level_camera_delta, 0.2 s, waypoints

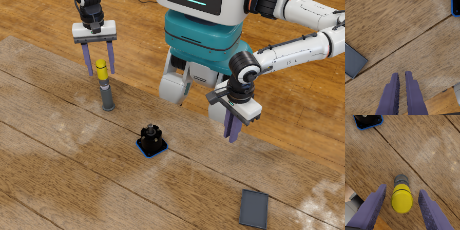R -234 765 893, 2 99 -13, -99 0 -15, 60. L 173 797 640, 0 100 0, -58 0 81, 12. Base. Camera 945, 0 74 67, 100 0 0

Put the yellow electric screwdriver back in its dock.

R500474501 L500500500 B500500500
